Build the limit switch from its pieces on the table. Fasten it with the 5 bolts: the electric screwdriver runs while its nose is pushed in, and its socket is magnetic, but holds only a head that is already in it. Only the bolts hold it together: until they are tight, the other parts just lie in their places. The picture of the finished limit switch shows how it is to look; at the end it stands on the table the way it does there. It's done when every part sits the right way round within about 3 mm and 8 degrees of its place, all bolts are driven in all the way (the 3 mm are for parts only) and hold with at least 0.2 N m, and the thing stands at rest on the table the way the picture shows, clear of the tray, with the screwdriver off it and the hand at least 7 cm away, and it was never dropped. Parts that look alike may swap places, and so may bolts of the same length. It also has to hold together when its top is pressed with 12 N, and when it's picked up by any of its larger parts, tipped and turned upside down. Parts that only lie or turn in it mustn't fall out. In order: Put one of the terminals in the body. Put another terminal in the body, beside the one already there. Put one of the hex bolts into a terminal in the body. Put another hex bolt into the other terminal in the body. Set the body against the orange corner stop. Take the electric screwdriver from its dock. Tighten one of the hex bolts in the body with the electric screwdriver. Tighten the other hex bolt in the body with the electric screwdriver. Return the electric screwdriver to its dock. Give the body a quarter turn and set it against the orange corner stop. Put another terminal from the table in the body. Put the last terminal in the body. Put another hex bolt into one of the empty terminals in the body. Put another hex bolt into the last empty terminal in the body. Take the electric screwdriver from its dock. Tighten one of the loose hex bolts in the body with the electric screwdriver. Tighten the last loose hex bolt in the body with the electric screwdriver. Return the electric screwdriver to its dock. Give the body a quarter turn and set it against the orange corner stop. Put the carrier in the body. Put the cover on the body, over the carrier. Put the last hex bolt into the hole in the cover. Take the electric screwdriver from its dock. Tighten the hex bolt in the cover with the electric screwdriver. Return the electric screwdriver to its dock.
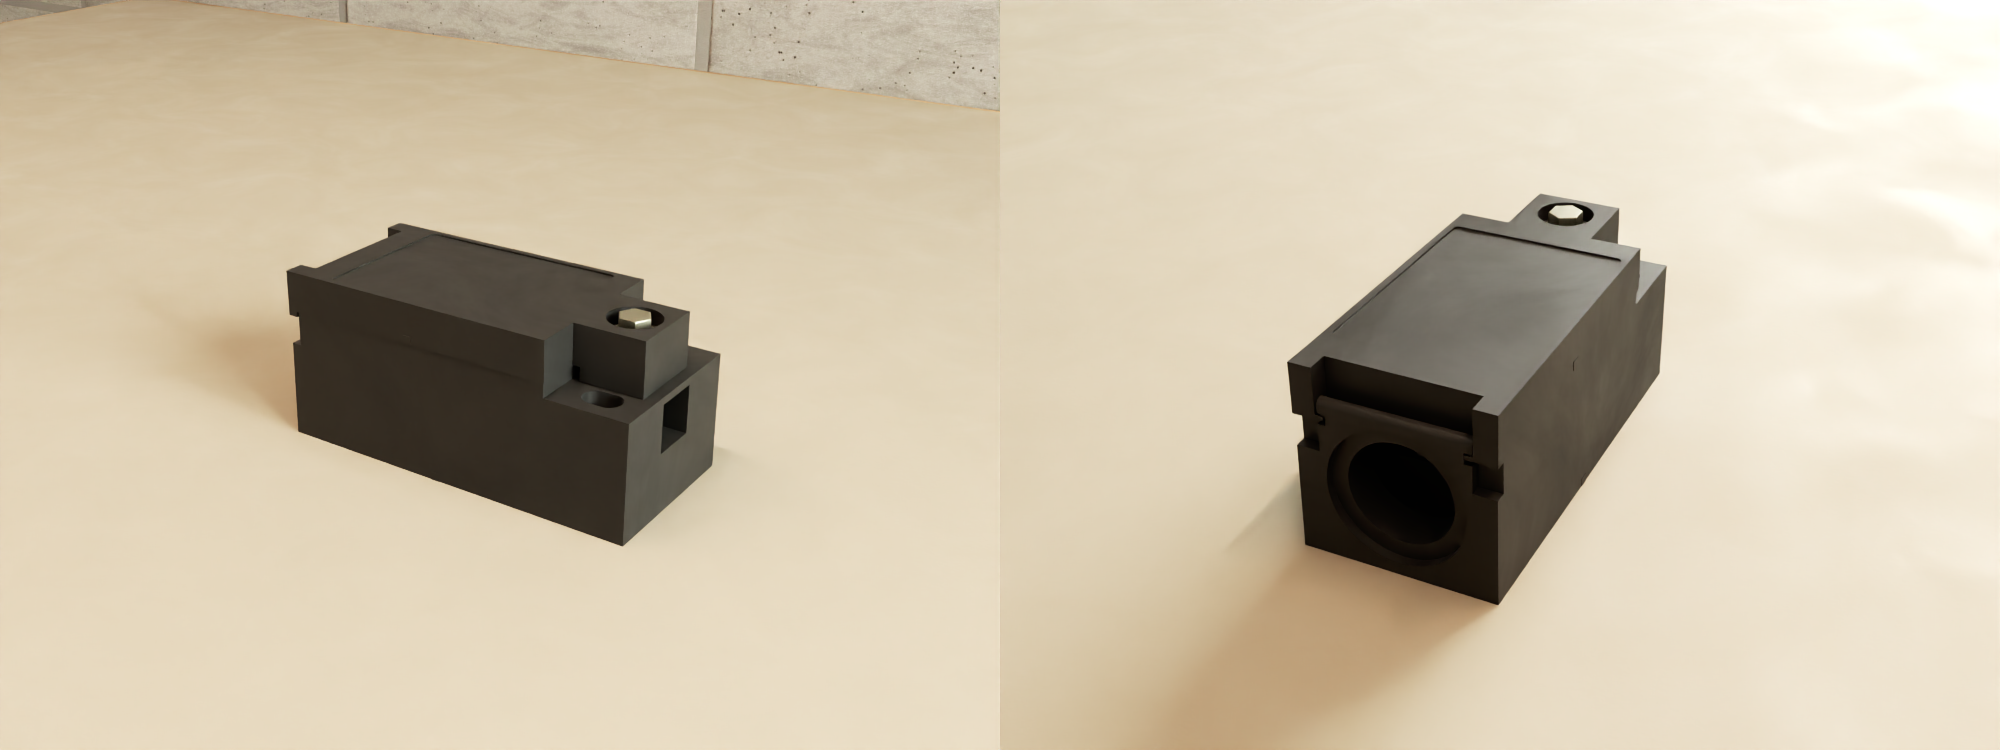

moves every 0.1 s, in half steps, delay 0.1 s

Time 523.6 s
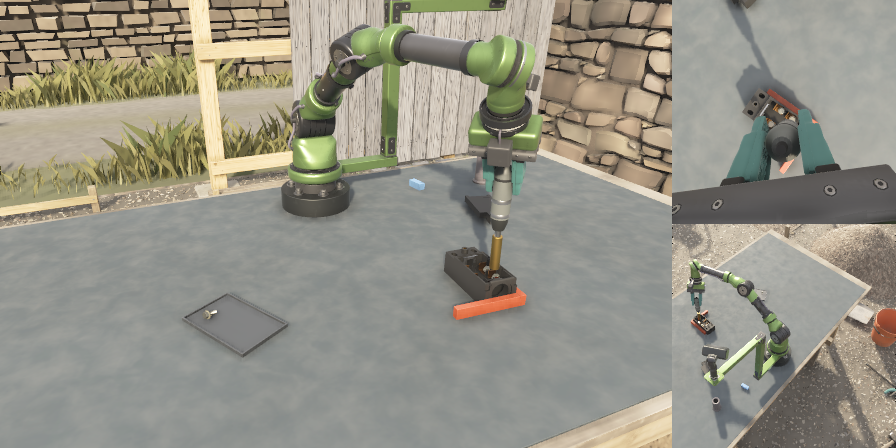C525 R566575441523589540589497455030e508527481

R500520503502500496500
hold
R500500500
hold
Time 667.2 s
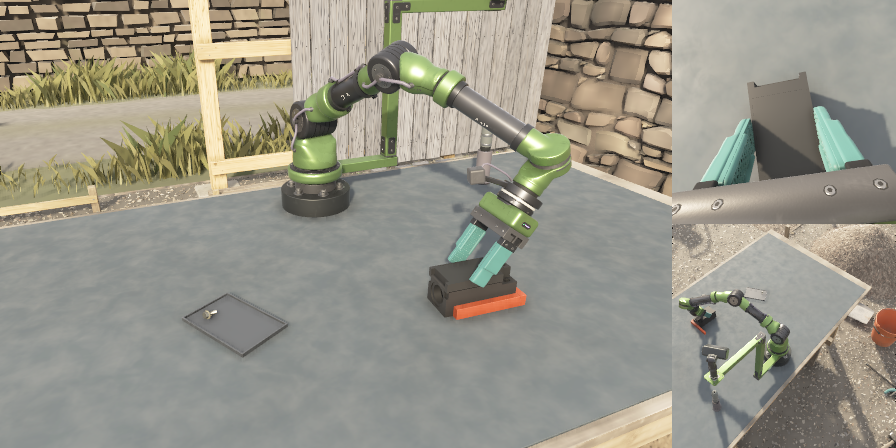C525 R552610431446582482470500595060e525534485

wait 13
R500500500500500500516
hold
hold
hold
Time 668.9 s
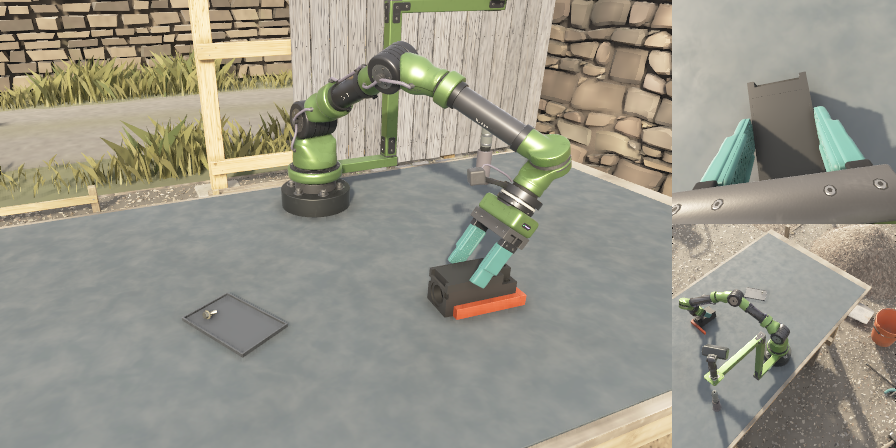C525 R552610431446582483470500595067e525534485

hold
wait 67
R501488502
R500472500
R486458499503498500500
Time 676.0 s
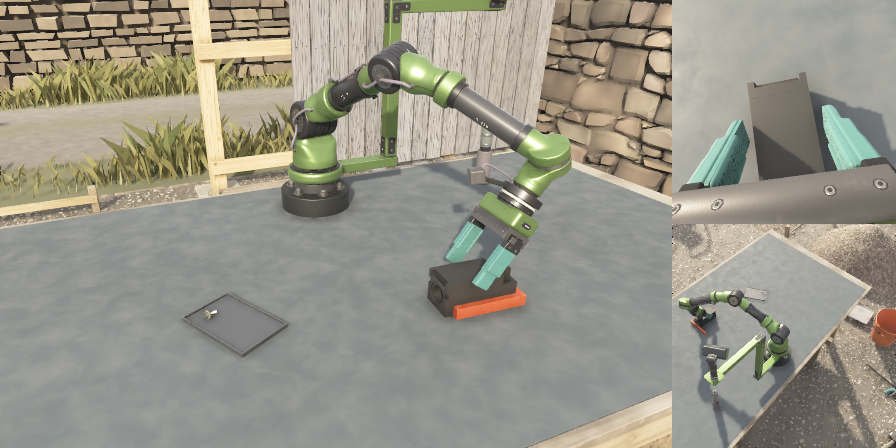C525 R552609432446582482469500595076e525534485

R465450496504496499460
R435458492506494498460
R412476488507492496460e426448499
R399490486509490498500
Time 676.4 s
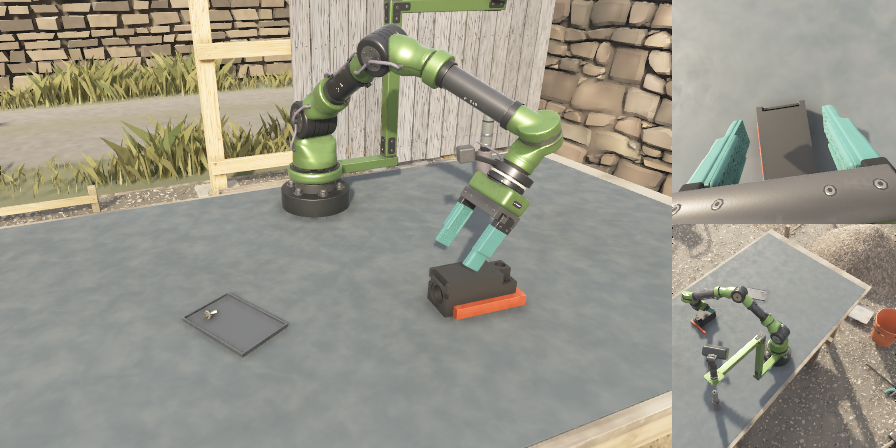C525 R544600430447583483467498594076e518525487

R396494485510488497460
R398498484510486497500
R398504484512486495500
R398508487512486495500e431478505
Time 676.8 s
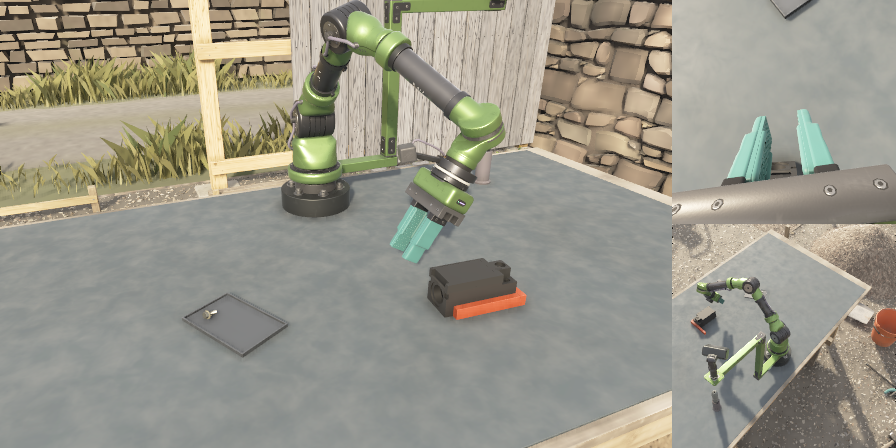C525 R522598427451586484458493590025e502516488

R397506490512484495500
R400506490512484495500
R400506487512484495500
R402506486510482494500
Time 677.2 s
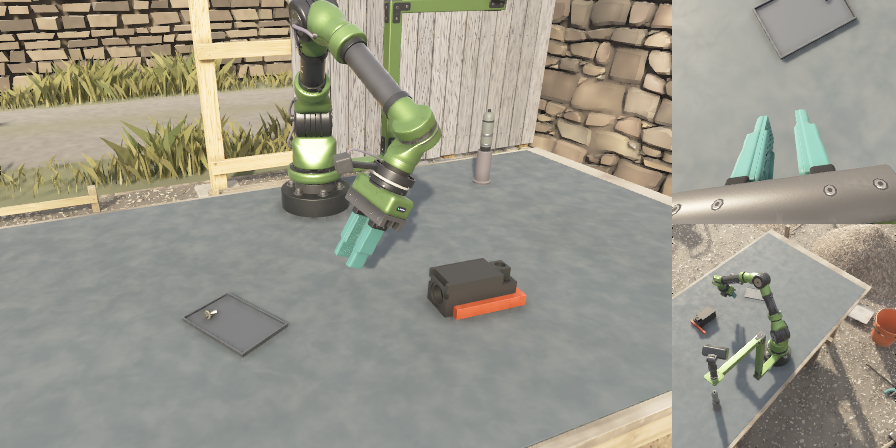C525 R500600425456589487447486584025e488512490

R401510484510482494500
R400512487509484495500
R400514490509484495500e443506504
R399514488509484495500
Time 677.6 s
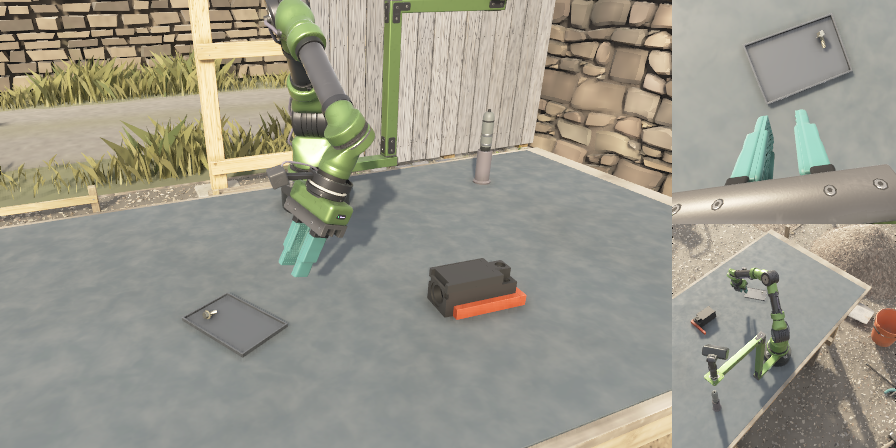C525 R478602421461591488436483575025e477511491

R399518486509486495500
R402524486507488496500
R406528488506488498500
R420532489505490496500
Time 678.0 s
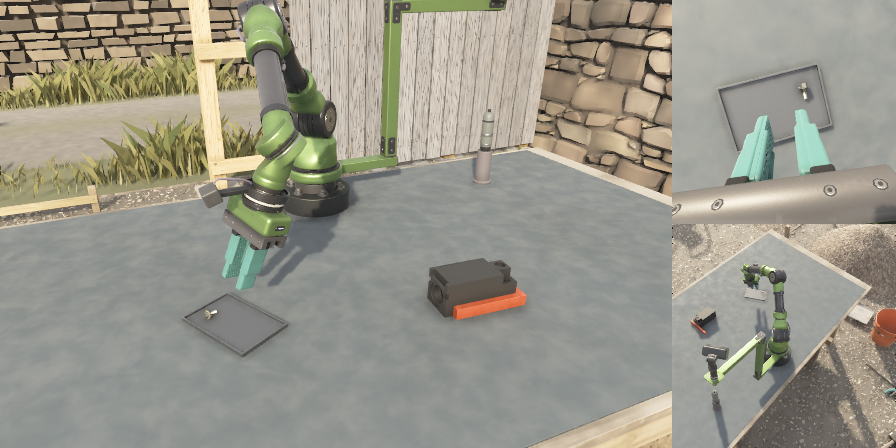C525 R457606419466594491428480567025e465514491

R440536491503492497500
R465536493502494499500
R485530497
R497518500
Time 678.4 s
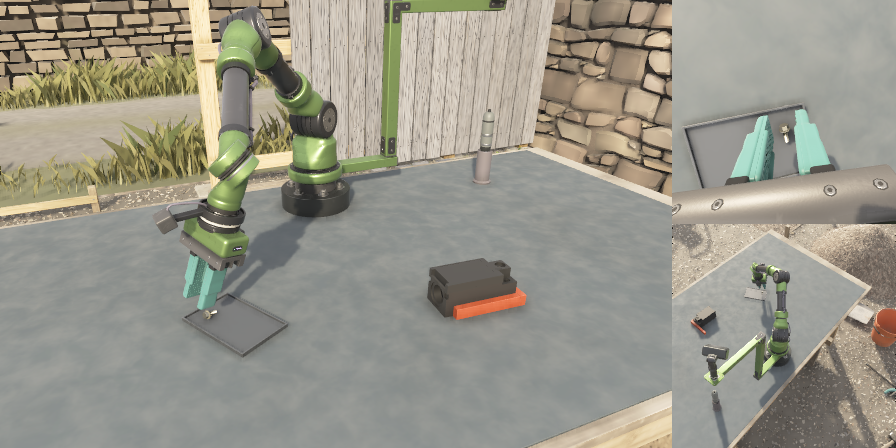C525 R443613417468594491424480561025e458520488

R501508502
hold
R500500500
hold
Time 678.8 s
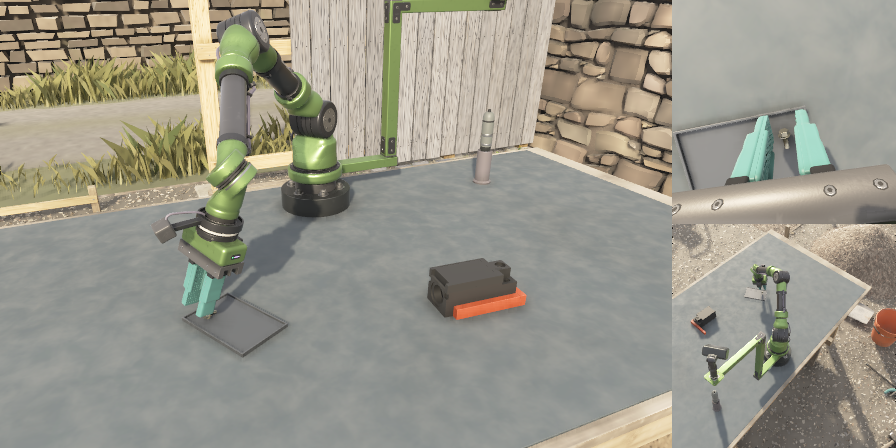C525 R443616417468594491423480561025e458521488

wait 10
R500504500500500500492
R501514502
R501518502
hold
hold
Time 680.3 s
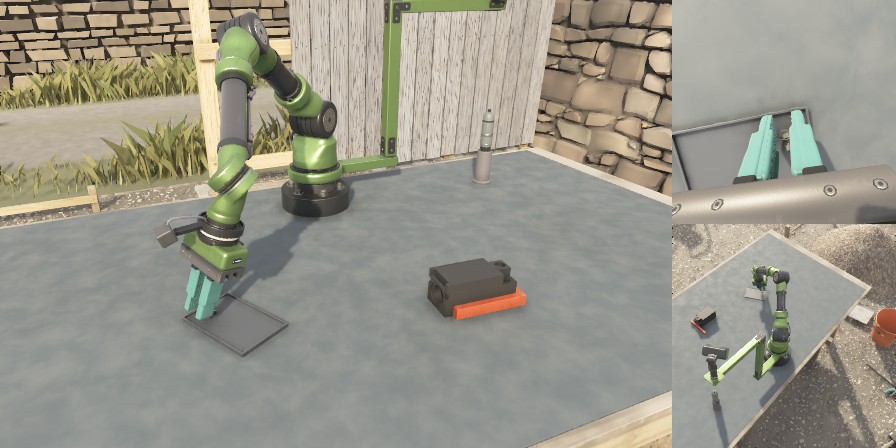C525 R443618417468594491424480561017e458521487

hold
R500504500
R501512502
R501516502500500500483
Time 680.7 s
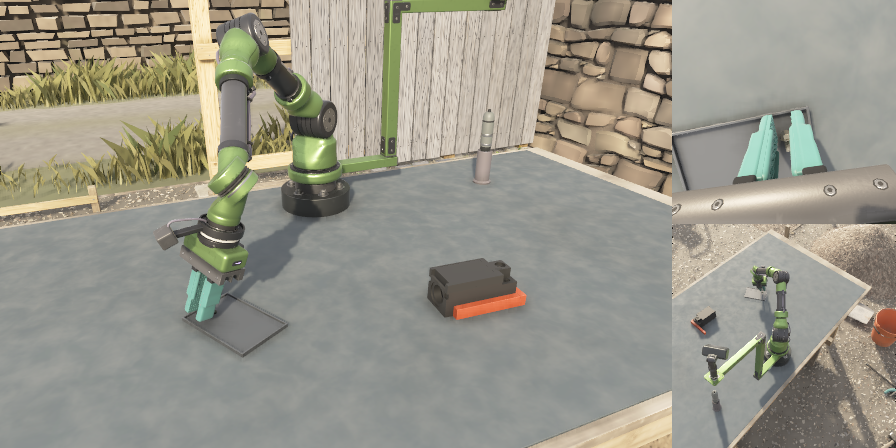C525 R443619417468594491423480561017e458522487

hold
hold
hold
hold
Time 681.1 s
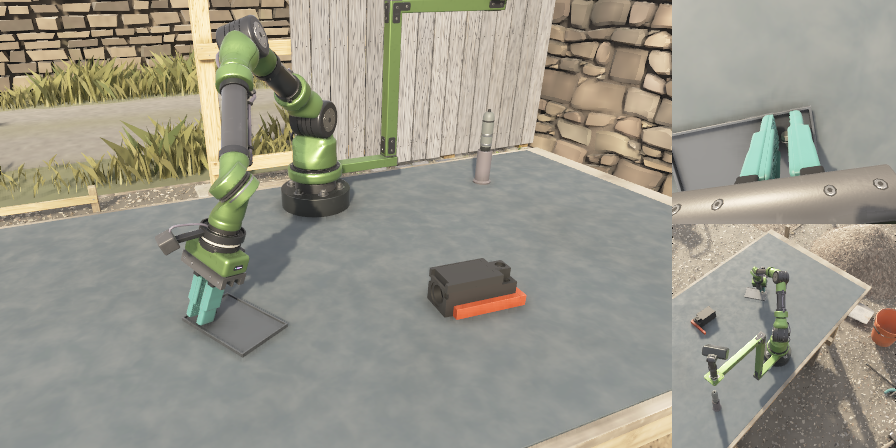C525 R443621417468594491423480561010e458522486

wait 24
R500498500
R500482500
R504464502
R525450505495500504500e512468524
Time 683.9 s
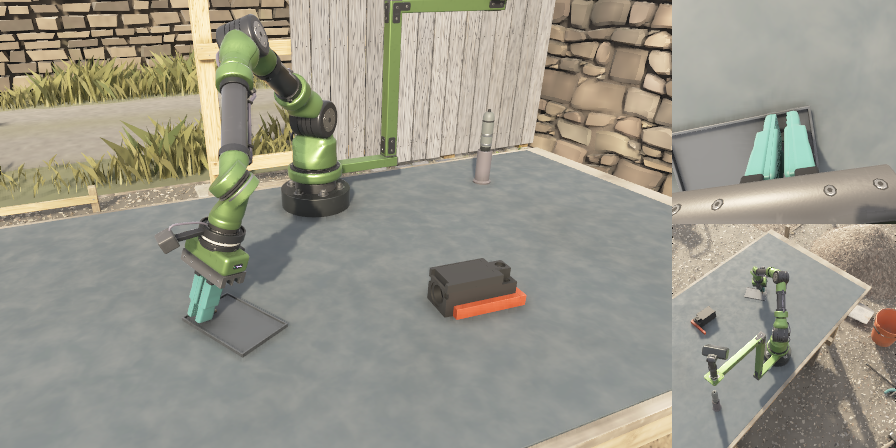C525 R443619417468594491423480561009e458522487

R550444510488500507500
R576448512483500511500
R594458512482498513500
R602468513479498515500
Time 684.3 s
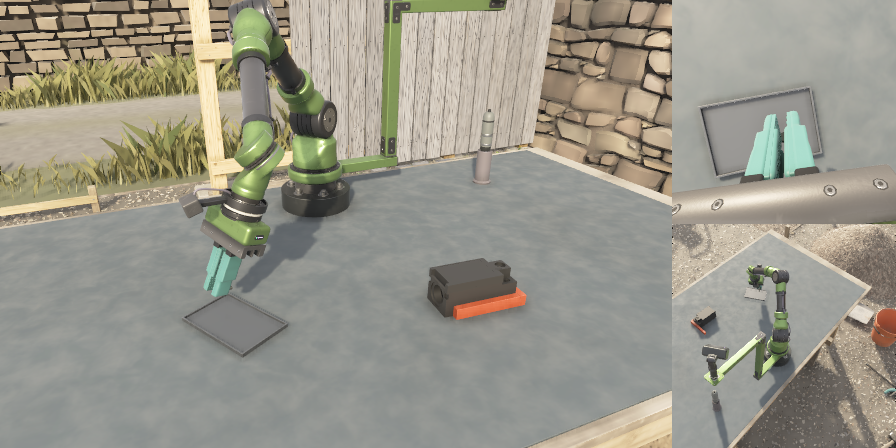C525 R453608419464592484424481563009e464513493

R602476513476500515500
R601480514474500516500
R602480516473498518500e560488509
R602480516471498519500
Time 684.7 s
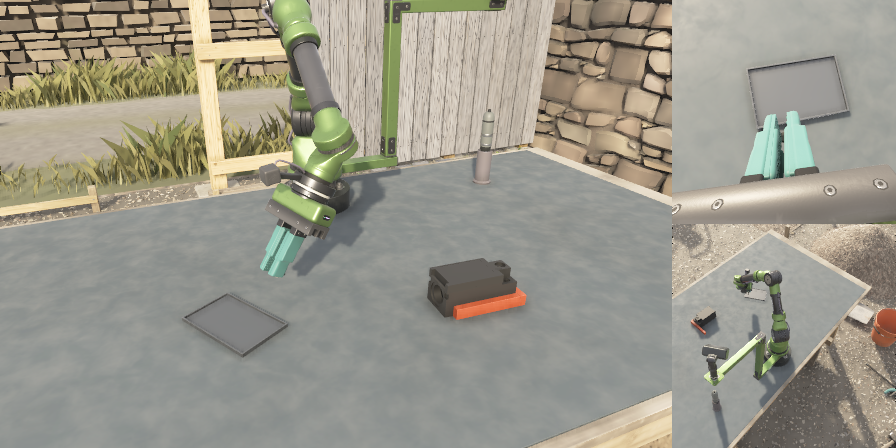C525 R475602422454583468426484565009e479506497

R599482516469498519500
R599482516469498519500
R599482516470500520500
R604484518468500521500
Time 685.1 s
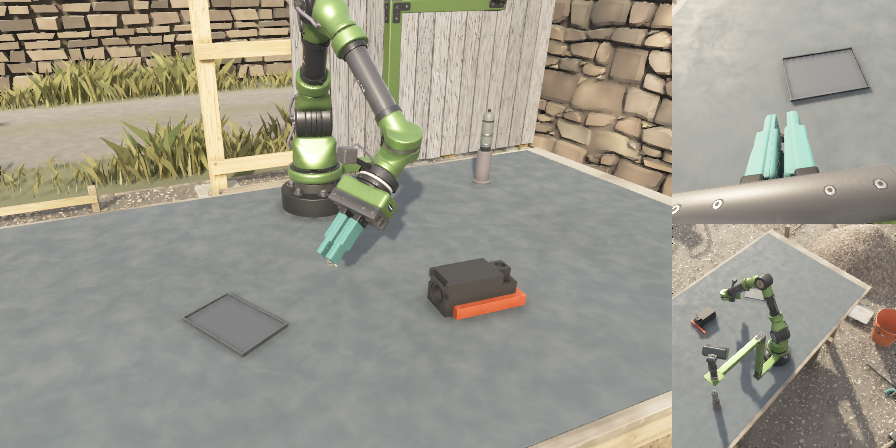C525 R497598425444566450426488567009e493506497

R608486516467498520500
R607486515468496521500e589542491
R607486515470498520500
R604488518471498519500
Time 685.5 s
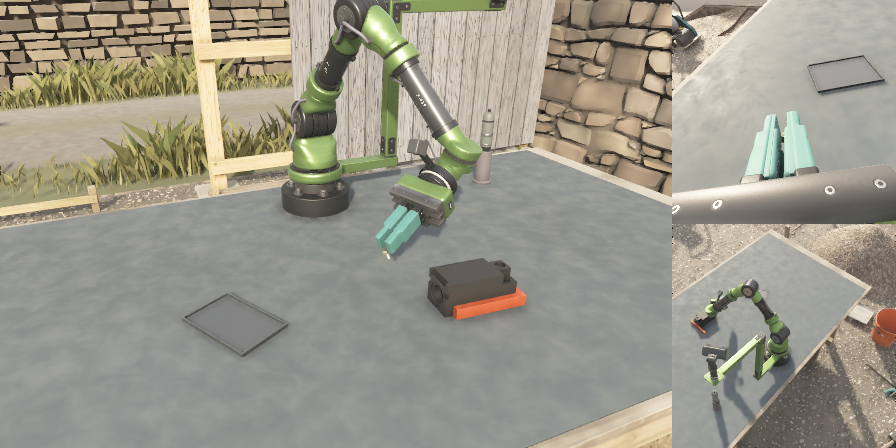C525 R520594429436543436427493568009e512513495

R601490517471496519500
R602494516473496518500
R605498516474498516500
R601502514476498515500e583578530
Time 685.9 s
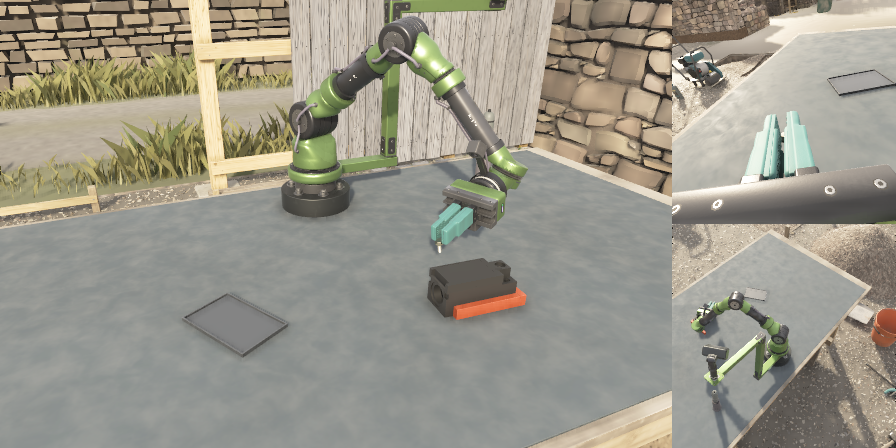C525 R543592433433519428426498568009e533525499

R592508514479498512500
R577518511486498509500
R557526509491498508500
R532528504494498505500
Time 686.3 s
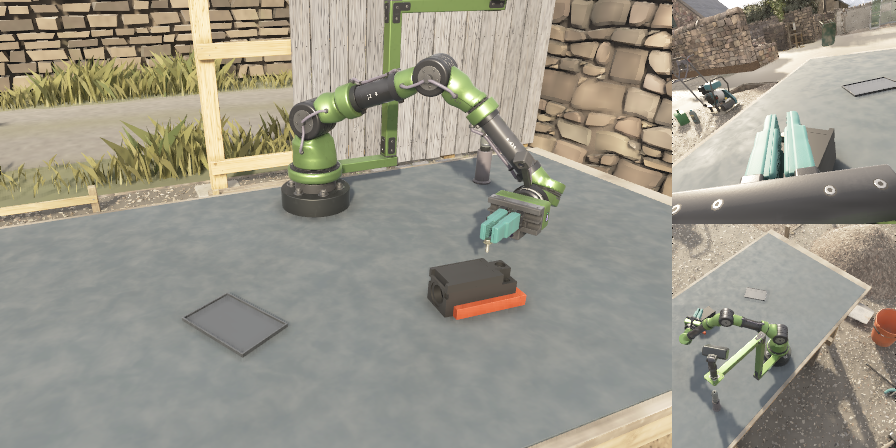C525 R563594436433502426426501567009e549543506

R514526501
R503514500
hold
R500500500
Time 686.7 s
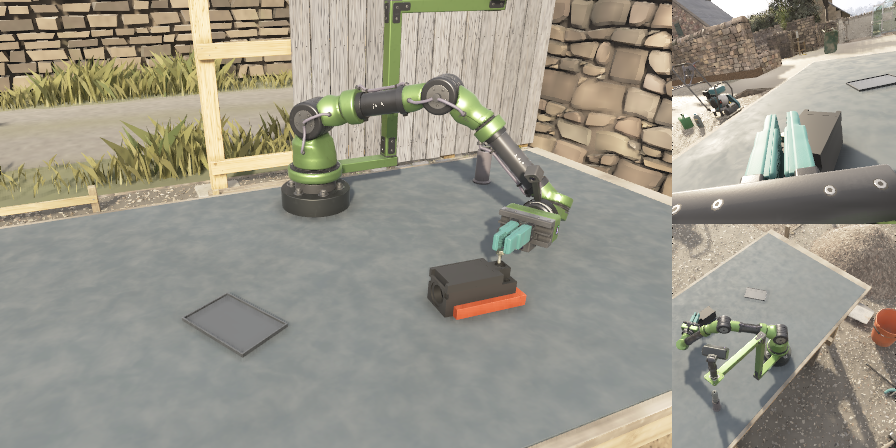C525 R567599437433498426426501567009e552550507

hold
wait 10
R500502500
R500504500
R503508500
